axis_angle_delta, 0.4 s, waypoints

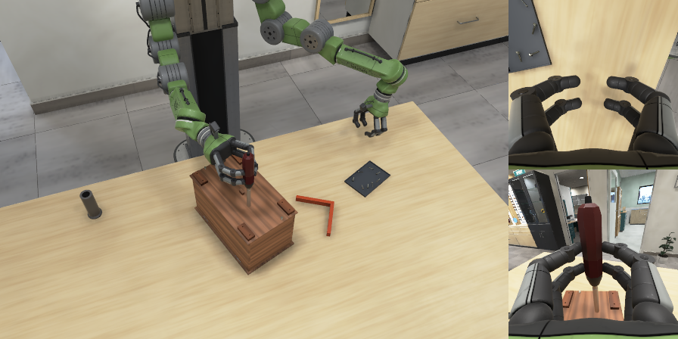R 814 -130 1125, 93 36 0, 36 -93 -6, 23, tips 18 -21 144, 18 18 144, -18 19 144, -18 -19 144. L 536 441 828, 5 -25 -97, -99 -17 0, 34, tips 18 25 131, 18 -25 131, -18 -24 130, -18 24 130. Base. Camera 1500 -364 1988, -61 23 -76, 34 94 0

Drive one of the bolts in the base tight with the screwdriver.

right position: 4.5 6.9 0.1; rotation: 0.05 0.03 1.00 7.8; gripper: 0.8; thumb: 0.0 2.0 -0.8; index: 0.0 -2.8 -1.3; middle: 0.0 -3.1 -1.5; ring: 0.0 2.9 -1.4
left position: 0.0 0.0 0.0; gripper: 3.4; index: 0.0 -0.1 0.0; middle: 0.0 0.0 0.0; ring: 0.0 0.0 0.0
base: 0.0 0.0 0.0
